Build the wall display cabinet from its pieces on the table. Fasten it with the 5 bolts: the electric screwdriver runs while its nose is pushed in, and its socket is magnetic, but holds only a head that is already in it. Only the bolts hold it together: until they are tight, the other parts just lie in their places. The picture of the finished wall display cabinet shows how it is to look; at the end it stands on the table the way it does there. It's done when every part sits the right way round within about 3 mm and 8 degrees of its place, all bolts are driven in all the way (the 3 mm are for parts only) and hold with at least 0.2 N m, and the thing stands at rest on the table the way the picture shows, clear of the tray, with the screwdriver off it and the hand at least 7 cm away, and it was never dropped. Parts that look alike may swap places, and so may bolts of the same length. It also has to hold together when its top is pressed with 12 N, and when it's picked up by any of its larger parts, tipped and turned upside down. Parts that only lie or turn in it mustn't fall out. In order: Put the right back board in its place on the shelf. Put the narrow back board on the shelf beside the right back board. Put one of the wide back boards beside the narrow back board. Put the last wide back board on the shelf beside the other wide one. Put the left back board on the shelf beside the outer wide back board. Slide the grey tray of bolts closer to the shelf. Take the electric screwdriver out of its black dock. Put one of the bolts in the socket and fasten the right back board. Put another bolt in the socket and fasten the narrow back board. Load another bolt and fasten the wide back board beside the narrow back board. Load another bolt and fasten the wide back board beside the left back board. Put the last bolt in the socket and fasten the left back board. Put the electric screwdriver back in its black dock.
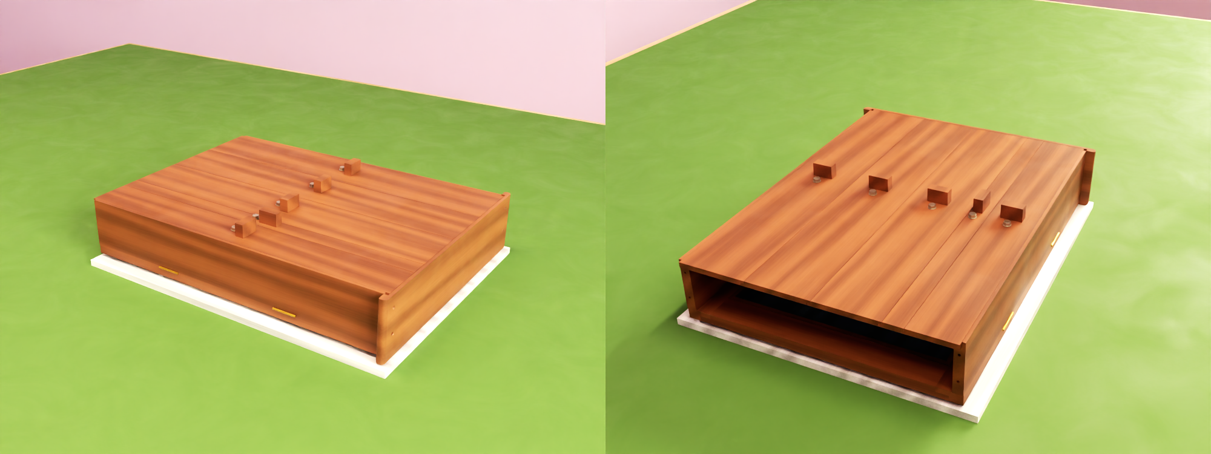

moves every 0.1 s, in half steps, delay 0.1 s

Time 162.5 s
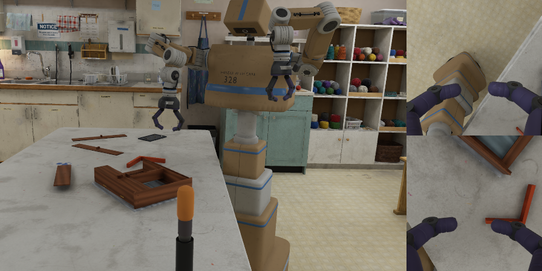C513 R464580624496600502404496527040t500471630i500528631e447494668 L571543583505600499417504444032t500525631i500476631e615466611

R500550502e497566496 L501550504e493562495
R501542504e499558496 L501542506e492552501
R501524504 L503524504e492534503
L503508504
hold
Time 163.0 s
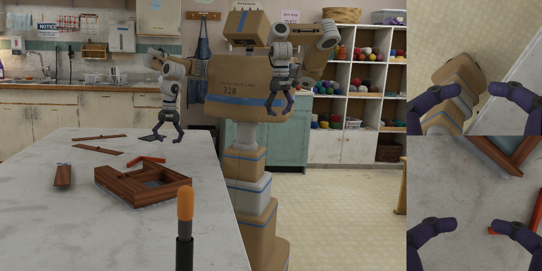C513 R464593624496600501404496527040t500471630i500528631e445509668 L571555583505600499417504444032t500525631i500476631e616480609

hold
hold
L500500502
hold
hold
hold
